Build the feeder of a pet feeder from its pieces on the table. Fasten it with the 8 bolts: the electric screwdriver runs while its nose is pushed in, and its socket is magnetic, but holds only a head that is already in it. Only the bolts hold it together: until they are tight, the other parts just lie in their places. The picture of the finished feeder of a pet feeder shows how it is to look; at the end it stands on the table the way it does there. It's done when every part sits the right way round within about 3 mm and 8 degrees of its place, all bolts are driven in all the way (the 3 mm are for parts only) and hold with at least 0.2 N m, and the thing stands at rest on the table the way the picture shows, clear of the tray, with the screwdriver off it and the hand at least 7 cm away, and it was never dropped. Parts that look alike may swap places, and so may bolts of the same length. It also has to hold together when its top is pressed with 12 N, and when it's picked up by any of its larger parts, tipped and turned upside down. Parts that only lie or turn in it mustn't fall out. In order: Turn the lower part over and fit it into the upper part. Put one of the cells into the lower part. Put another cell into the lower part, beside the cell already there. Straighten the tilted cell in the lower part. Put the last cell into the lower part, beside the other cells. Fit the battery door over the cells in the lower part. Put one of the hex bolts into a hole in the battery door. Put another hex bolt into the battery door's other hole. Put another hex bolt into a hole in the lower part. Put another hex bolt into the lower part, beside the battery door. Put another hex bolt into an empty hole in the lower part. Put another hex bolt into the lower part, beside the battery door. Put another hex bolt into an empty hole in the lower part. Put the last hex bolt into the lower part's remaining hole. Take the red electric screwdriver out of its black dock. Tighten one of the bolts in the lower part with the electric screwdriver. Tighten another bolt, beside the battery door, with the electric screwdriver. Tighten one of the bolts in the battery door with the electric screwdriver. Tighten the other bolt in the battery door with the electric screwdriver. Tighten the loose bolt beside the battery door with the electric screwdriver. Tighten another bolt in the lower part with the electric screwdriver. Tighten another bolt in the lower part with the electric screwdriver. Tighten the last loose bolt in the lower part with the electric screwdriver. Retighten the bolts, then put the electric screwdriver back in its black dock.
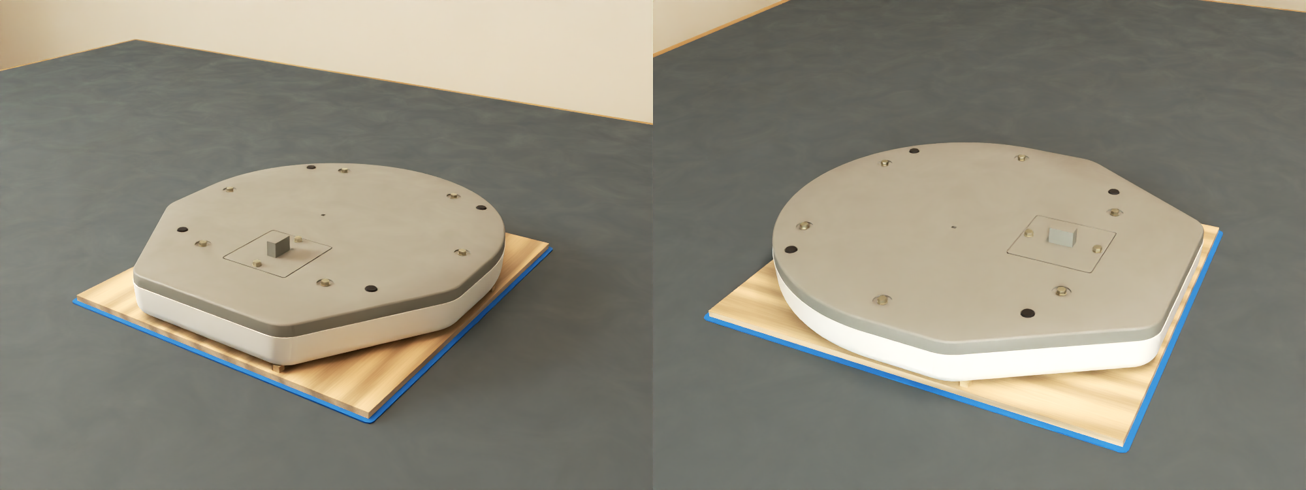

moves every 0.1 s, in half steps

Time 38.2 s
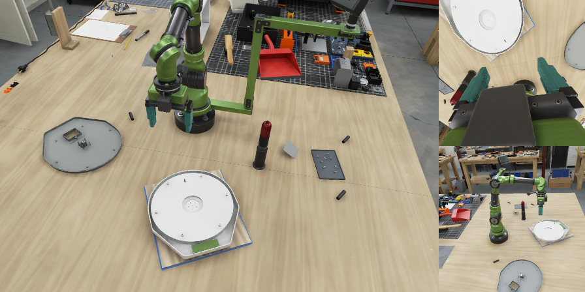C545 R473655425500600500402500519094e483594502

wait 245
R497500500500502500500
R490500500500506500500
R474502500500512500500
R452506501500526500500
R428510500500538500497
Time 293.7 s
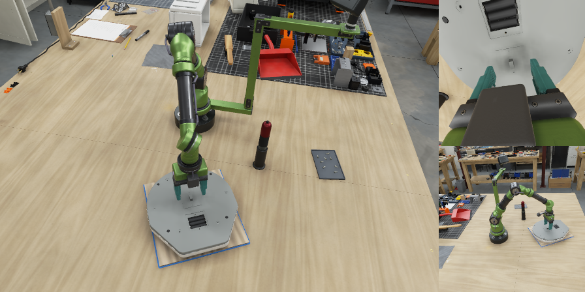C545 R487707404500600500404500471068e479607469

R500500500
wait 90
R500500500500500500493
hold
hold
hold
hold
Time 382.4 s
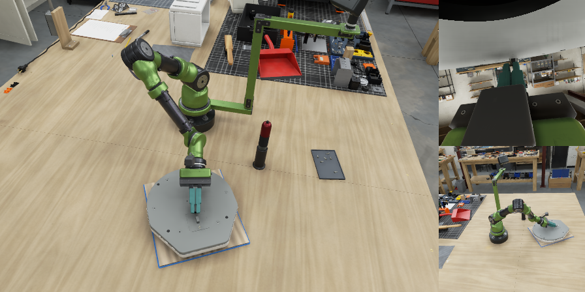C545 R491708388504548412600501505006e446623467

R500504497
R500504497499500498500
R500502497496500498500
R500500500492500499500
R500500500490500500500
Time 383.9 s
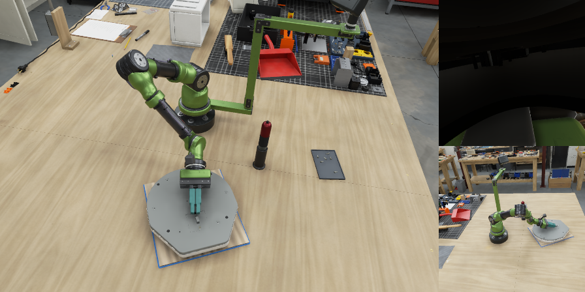C545 R491709388504537407600501505006e442630464

R502500499500500500514
R502500499500500500506
hold
hold
hold
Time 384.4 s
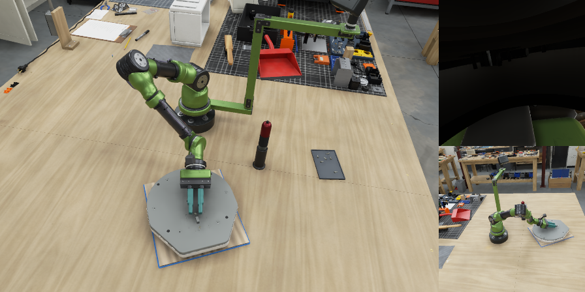C545 R492709388504537407600501505020e442630464

hold
hold
hold
hold
hold
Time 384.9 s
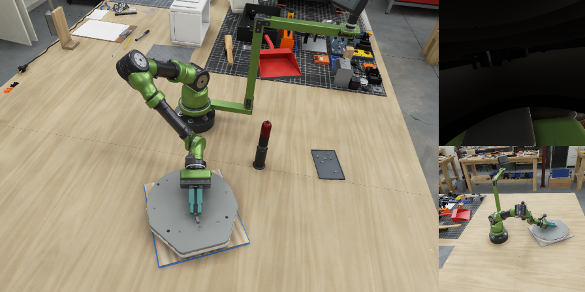C545 R492709388504537407600501505012e442630464

hold
hold
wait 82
R500496500
R501492502500498500500
R511480501500494500500
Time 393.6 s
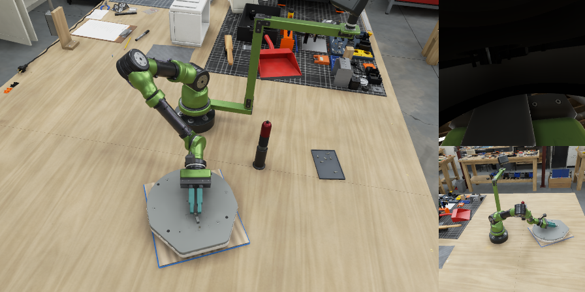C545 R492708388505537407600501505012e442629465

R526470500500488500504
R553468498500476500500
R582470500500464500500
R605474505500456500500
R616480509500450500500
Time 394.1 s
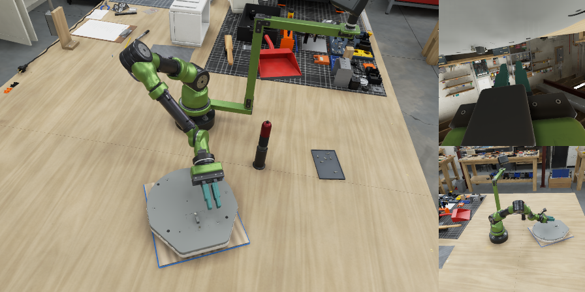C545 R509700388528538412595501530016e445624467

R622486516500448500500e512508483
R623490523500446500500
R623490531500446500500
R622492535501448502505
R617498541505448506500
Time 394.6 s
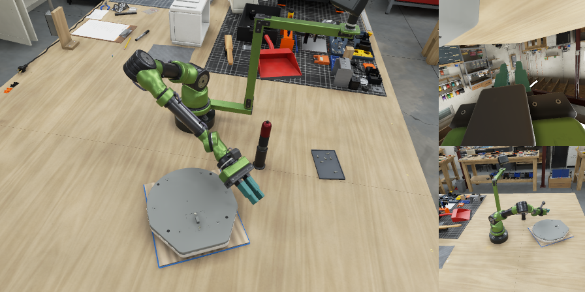C545 R542697394566538435570501572016e449629460

R611504546509448511503
R606508553514450520500
R602512558514450530500
R599512564512450534500
R593512566511452535500e601480487
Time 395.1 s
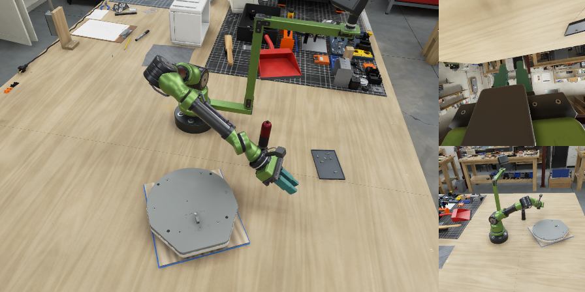C545 R568699406578556472533502594019e467627453

R587512571508458538500
R582514572506464539503e617478507
R578514573503476539500
R570518572502488537504
R566518578499494537500e615482545
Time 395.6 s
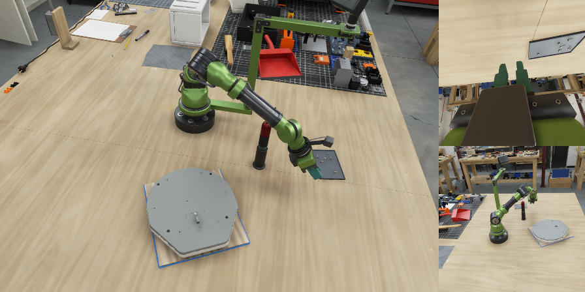C545 R592703425558582499501501600019e498621456

R564518582499498537500
R563518586498500535500
R561522587498502535500
R556524591501502536500
R555524595499500534503e594546545
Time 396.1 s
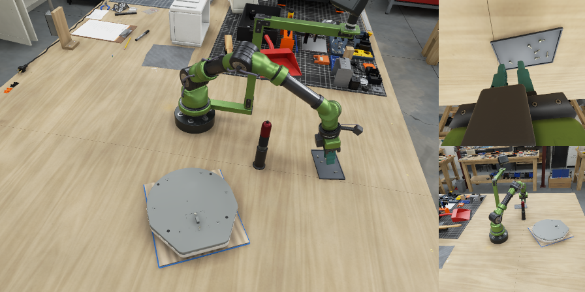C545 R610709449524597500500500600023e528623470

R548528590498498533500e581560532
R541530578500500528500e573570526
R527534555501500520500e554562518
R515536534500500513500e532550505
R507528518
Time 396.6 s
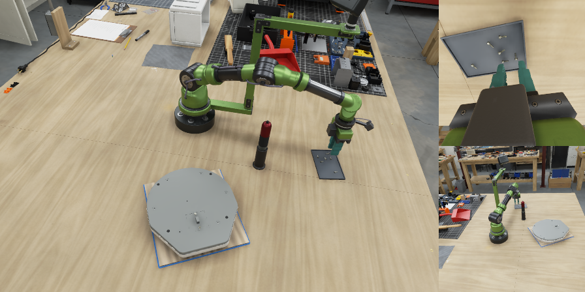C545 R620718467501600500499500600026e545639475

R504516507e504518492
R501506502
hold
R500500500500500500500
hold
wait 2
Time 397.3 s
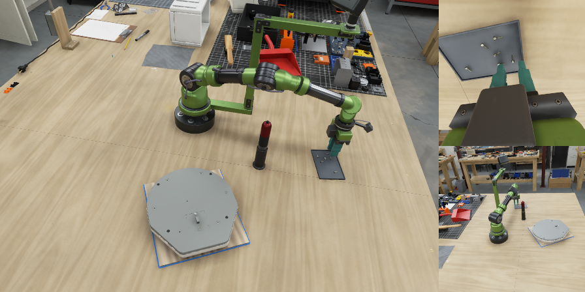C545 R620720468500600500499500600026e545642474

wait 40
R500500500500500500486
hold
hold
hold
hold
hold
R501502502
R501508504500498500500e499510493
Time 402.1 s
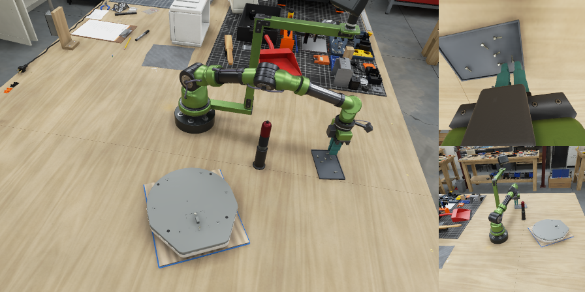C545 R620720468500600500499500600012e545642474

R499512506
R498514504500498500500
R501512504e501514492
R501510502
R500506500
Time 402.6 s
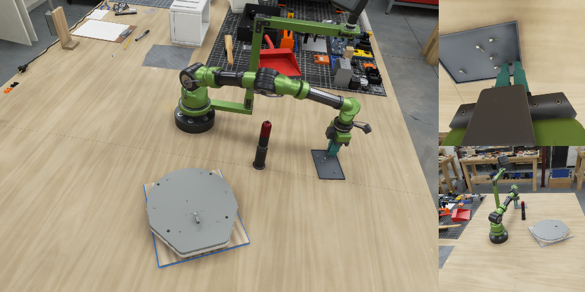C545 R620723469500600500498500600012e545645472

R500504500
hold
R500500500500500500488e499506496
hold
hold
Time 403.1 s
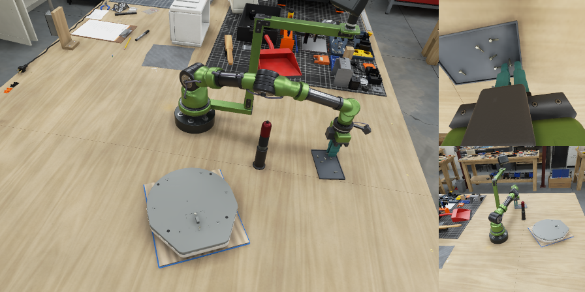C545 R620724469500600500498500600012e545646472

hold
hold
hold
hold
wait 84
R500496500
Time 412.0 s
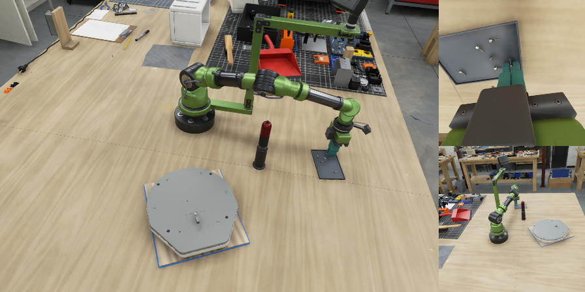C545 R620723469500600500498500600006e545646472

R499488498500498500500e496500495
R496474493500492500500
R490464482500486500500e484486487
R478458461500468500500
R468462439500446500500
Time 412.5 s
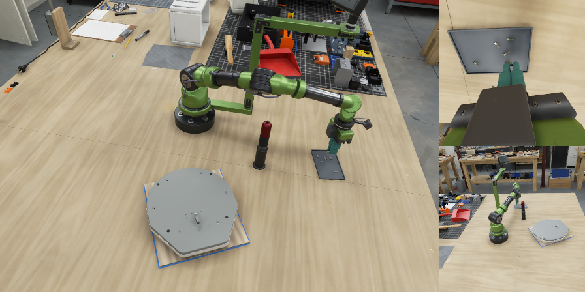C545 R618716465500600500484501599006e541643469

R461470421500430500500
R456480412500422503500
R450484414500418503500
R446486418500418500500
R440488417500418500500
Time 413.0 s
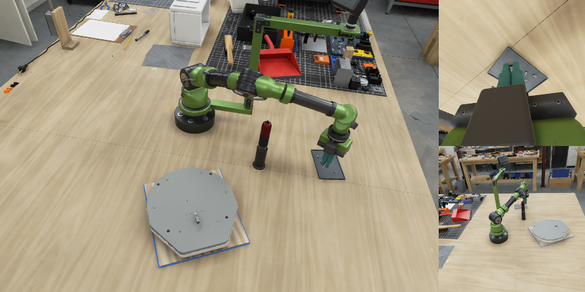C545 R605710443500600500424500564006e530639460

R436488416498418501500
R431488419498416501500e446494466
R429486423500416500500
R429486426501416502500
R429486429500418503500
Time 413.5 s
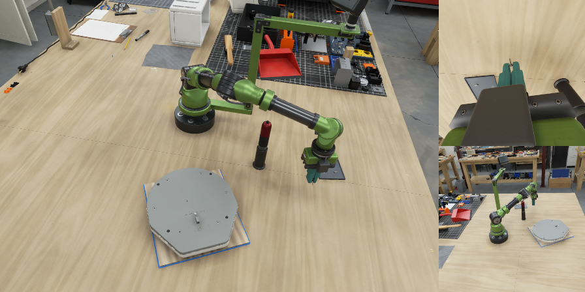C545 R584706420500600500401500485006e515636452

R425486434503418503500
R421488441507418505500e456502481
R417490446510418510500
R415494450513418513500
R414496452514420517500
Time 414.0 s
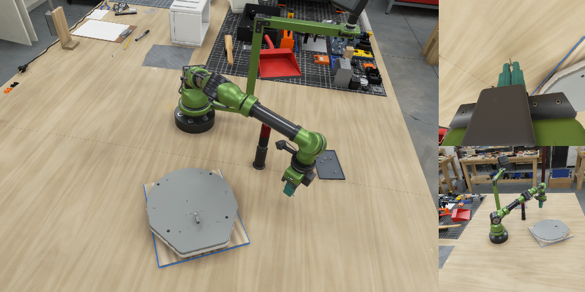C545 R562704405491599506439500421006e506636448

R412496453512420521500
R412496456508420522500
R410494457506420523500e482490500
R409496458502424524500
R409496461499428524500
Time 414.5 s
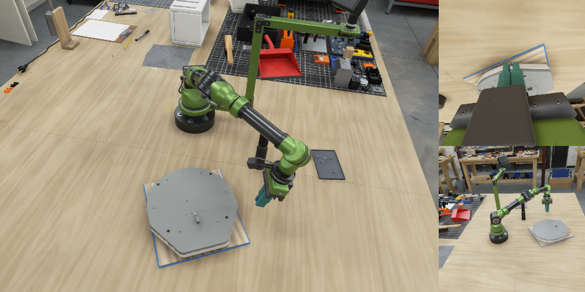C545 R537702393468595497507499400006e502634448

R403494463498444525500
R397496468495464525500
R390496474493480526500e455476508
R387496476492492528500
R387500479490500526500
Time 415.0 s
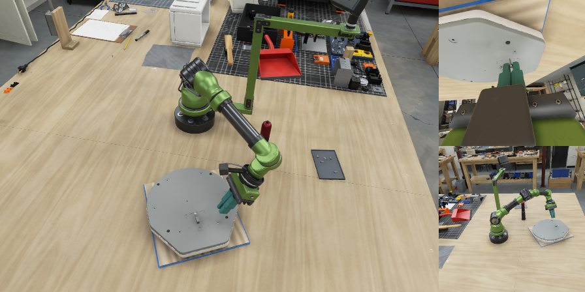C545 R508702386448584483531500405006e490627450

R386502485490502526500
R383504493492500528500e464486509
R381502500492500528500
R383504506492500525500
R387508510492500525500
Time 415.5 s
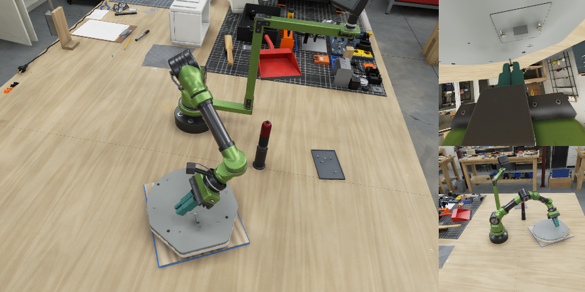C545 R476703386430567477531500405006e481622454

R396510513492500525500e472494507
R411508511492502522500
R440506508494502515500
R467502504496500508500
R486500501
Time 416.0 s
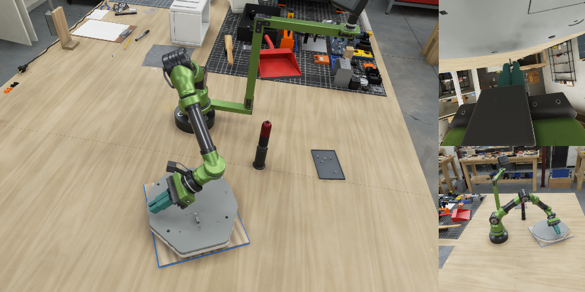C545 R459704388421555474531500405006e477622455

hold
hold
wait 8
R498502501
R498504507500500503500
R497506513499500506500
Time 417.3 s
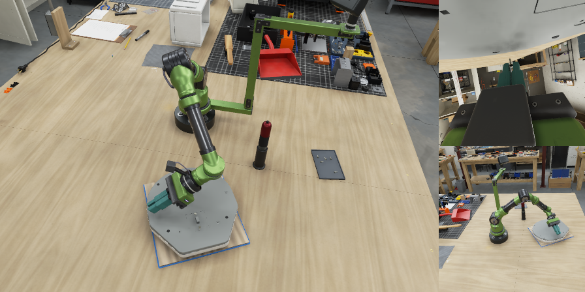C545 R458705389420554474531500405006e477622455

R495510519498500507500
R495512522496500508500
R497512521496500508500
R497512515
R499510508500500503500
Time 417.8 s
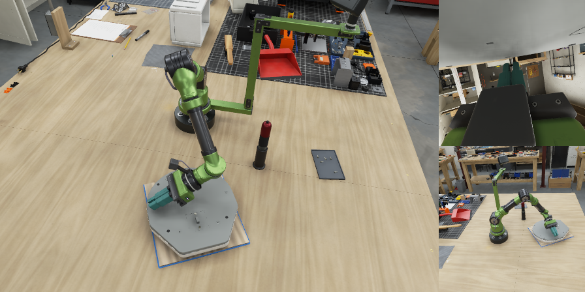C545 R457708394417549473531500405006e478622454

R500508503
R500506500
hold
R499504498
R499504498500500503500
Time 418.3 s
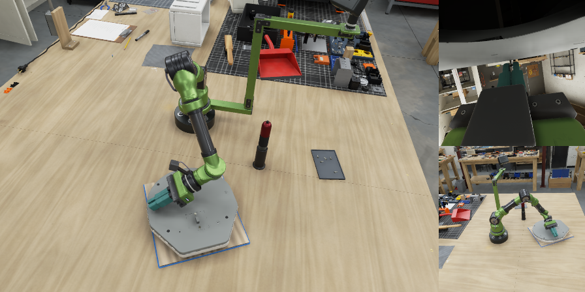C545 R457709394417548473531500405006e478623454

R500502500498500504500
R499502498498500507500
R500500500496500508500
R500500500496500508500
R500500500496500508500
